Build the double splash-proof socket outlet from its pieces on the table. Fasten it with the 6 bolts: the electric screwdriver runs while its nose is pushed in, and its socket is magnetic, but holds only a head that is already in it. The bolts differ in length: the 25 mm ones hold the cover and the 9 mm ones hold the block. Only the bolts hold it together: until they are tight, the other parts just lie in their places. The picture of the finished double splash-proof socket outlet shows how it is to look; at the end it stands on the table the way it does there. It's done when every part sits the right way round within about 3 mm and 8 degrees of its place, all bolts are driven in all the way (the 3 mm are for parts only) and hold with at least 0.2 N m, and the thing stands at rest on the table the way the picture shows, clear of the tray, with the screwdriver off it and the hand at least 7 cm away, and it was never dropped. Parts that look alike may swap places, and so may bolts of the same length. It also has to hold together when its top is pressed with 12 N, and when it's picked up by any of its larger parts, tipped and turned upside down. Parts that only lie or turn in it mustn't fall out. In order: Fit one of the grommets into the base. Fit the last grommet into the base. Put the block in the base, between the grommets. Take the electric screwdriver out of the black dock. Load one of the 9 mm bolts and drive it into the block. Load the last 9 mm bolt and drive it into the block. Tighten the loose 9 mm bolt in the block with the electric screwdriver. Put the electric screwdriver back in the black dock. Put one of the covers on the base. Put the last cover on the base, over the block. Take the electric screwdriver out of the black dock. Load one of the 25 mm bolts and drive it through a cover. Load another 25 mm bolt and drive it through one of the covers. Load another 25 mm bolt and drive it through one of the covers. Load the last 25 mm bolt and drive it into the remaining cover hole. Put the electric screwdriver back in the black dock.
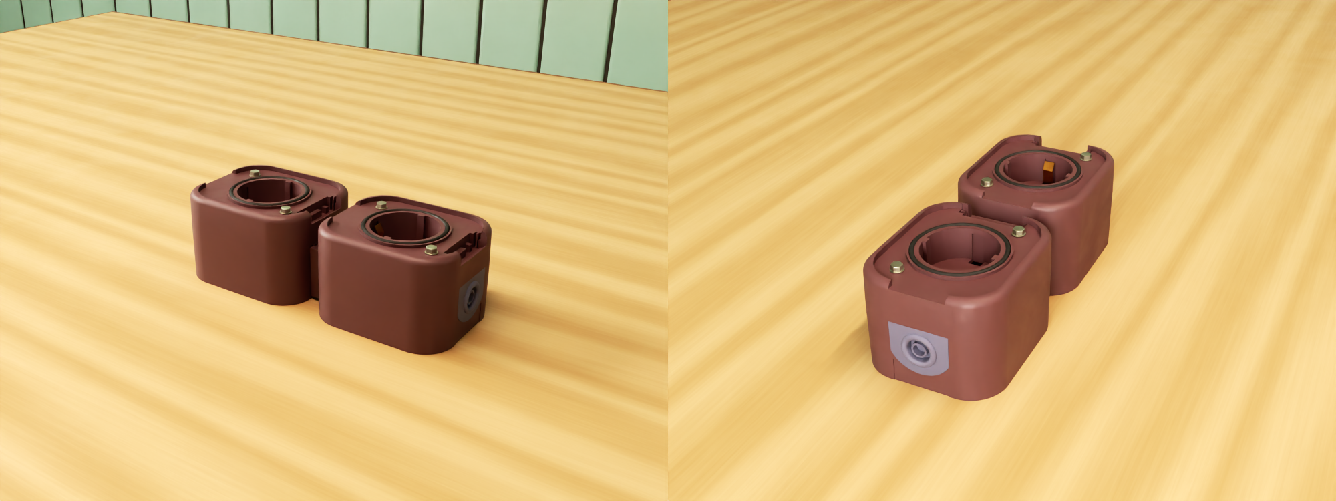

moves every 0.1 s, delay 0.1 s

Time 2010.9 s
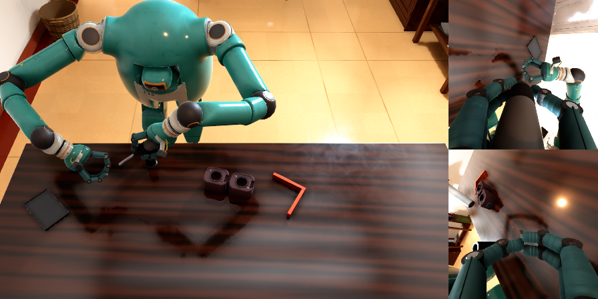C550 R399762445571570493441554440000t500492629i512506631m488506631e313718509 L435725440430571504429430497024t500520645i512481647m488477647e530713479

hold
hold
Ri500497498
hold
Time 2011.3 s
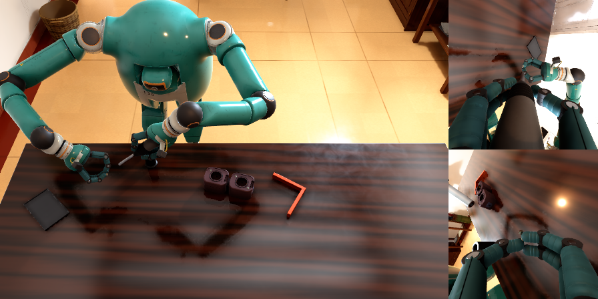C550 R399762445571570493441554440000t500492629i512506631m488507631e312718509 L435725440430571504429430497024t500520645i512481647m488477647e530713479

hold
hold
hold
hold
hold
hold
hold
hold
hold
hold
hold
Rt500502499
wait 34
Ri500496497
Rm500496498
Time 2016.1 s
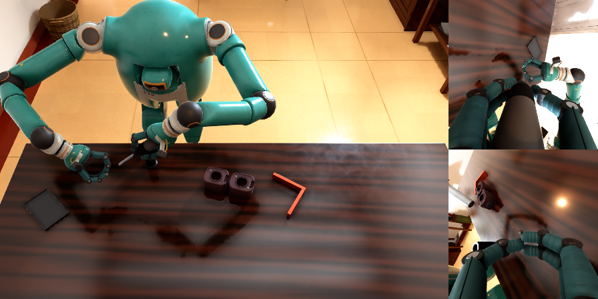C550 R399762445571570493440554440000t500492629i512506631m488507631e312718509 L435725440430571504429430497024t500520645i512481647m488477647e530713479

hold
Ri500497498
hold
Rm500497498
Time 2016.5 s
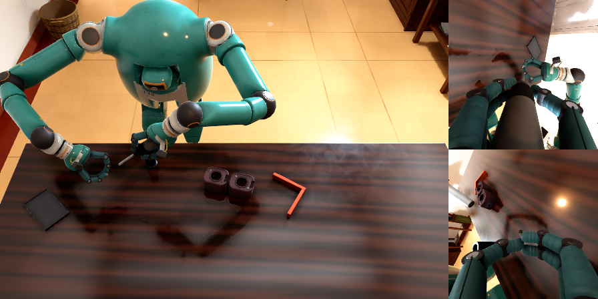C550 R399762445571570493440554440000t500492629i512505630m488506631e312718509 L435725440430571504429430497024t500520645i512481647m488477647e530713479

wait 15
L499500500501500499500
R500500501500500501500 L496502500502498499500
L493506501505495500500
R499500501 L490510501507493500500
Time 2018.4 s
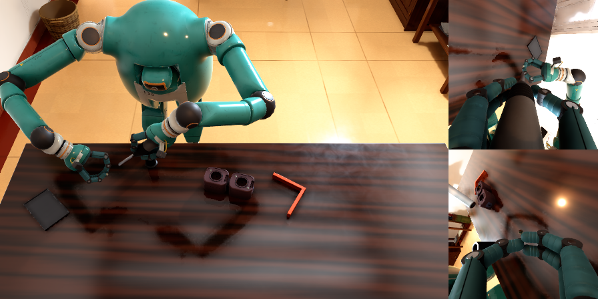C550 R399763445570571493440554440000t500492629i512505630m488506631e312718509 L434725440430572504428431495024t500520645i512481647m488477647e529713479

R499500501501501501500 L489512501508492499500
R499500501 L488512501508491499500
R499500501 L490510501507492499500
R499500502 L493508502505495500500
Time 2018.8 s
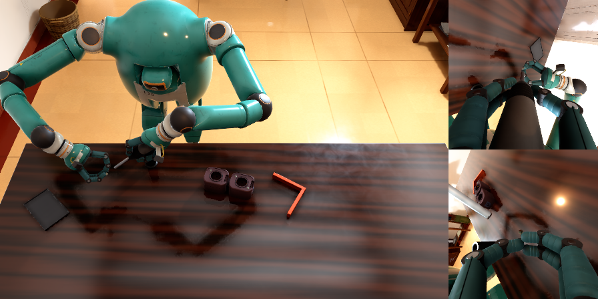C550 R399763446570571493439553441000t500492629i512505630m488506631e312718509 L429730440430572504429433478024t500520645i512481647m488477647e527715478

L496504501503497500500
hold
hold
hold
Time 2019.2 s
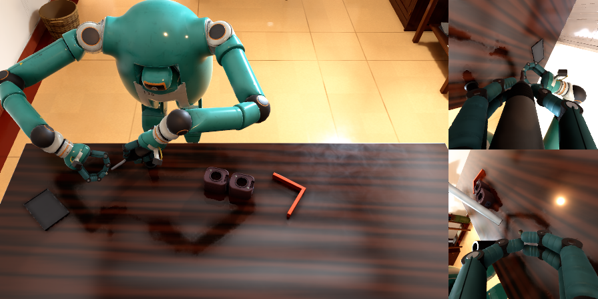C550 R399763446570572493439553441000t500492629i512505630m488506631e312717509 L427733441430572504431434471024t500520645i512481647m488477647e525716478

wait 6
Rm500496497
hold
hold
Ri500498499
hold
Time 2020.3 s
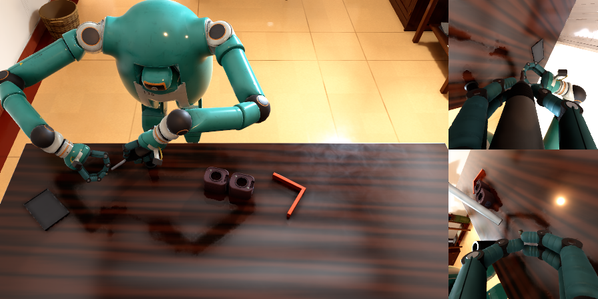C550 R399763446570572493439553441000t500492629i512505630m488506631e312718509 L427733441430572504431434471024t500520645i512481647m488477647e526716478

Rm500497498
hold
hold
hold
hold
hold
hold
hold
hold
hold
hold
hold
hold
Ri500497498
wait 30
R501499500
R503498500m500498499
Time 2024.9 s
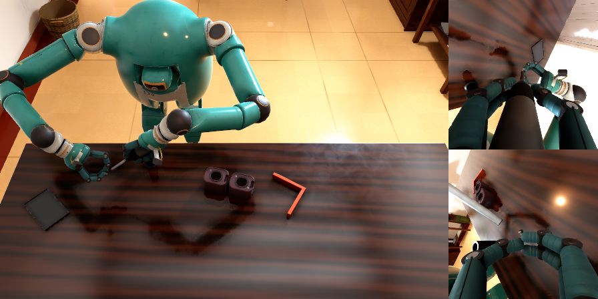C550 R399763446570572493439553441000t500492629i512505630m488506631e312718509 L427733441430572504431434471024t500520645i512481647m488477647e526716478

R506496501501500501500
R508494501
R508493500
R508493500500501500500
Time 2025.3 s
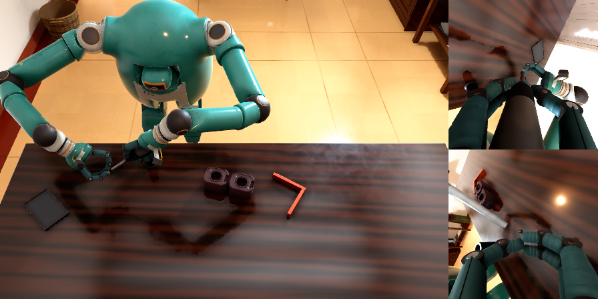C550 R401761446569572493439553442000t500492629i512505630m488506631e313717508 L427733441430572504431434471024t500520645i512481647m488477647e526716478

R507494500
R505496501
hold
hold
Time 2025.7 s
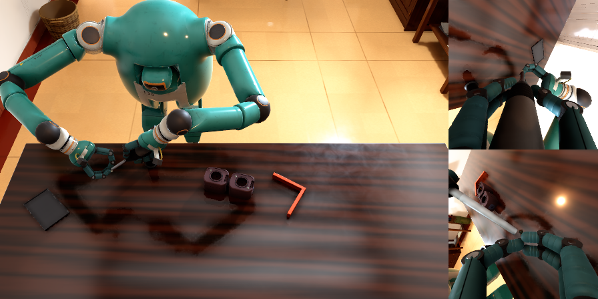C550 R404758446569572493438553443000t500492629i512505630m488506631e314716506 L427733441430572504431434471024t500520645i512481647m488477647e526716478

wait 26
R501499500
hold
R502498500
R503498499
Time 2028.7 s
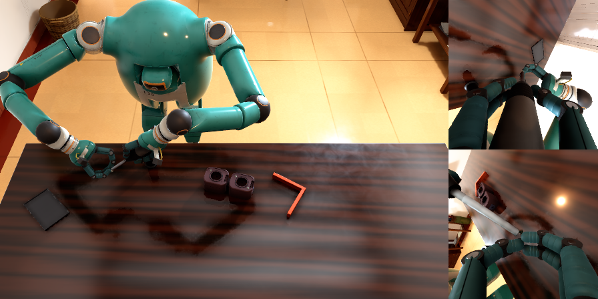C550 R404758446569572493438553443000t500492629i512505630m488506631e314716506 L427733441430572504431434471024t500520645i512481647m488477647e526716478

R503497499
R503497500
R502497500500500500500t500503499i500495497
R502497500t500503498m500497498 L499500500502498500500
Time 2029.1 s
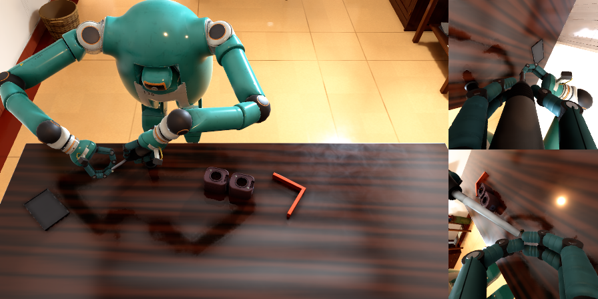C550 R405758446569572493438553443000t500492629i512506631m488506631e314716506 L427732441430572504431434471024t500519645i512481647m488477647e526716478

Rt500504498i500494496 L499500500506494499500
R503498500m500496498
R503498500 L498501501498502500500
L498501501493507501500
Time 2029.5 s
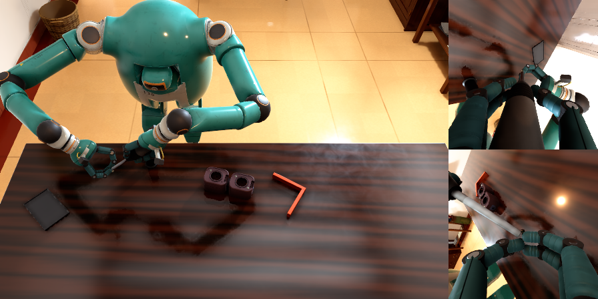C550 R405757446569572493438553443000t500493629i512507631m488506631e315716505 L427732441431572504432436464023t500519645i512481647m488477647e526716478

L498501501491510501500
R502497501
L498501501501499500500
R503498500 L498501501505495499500
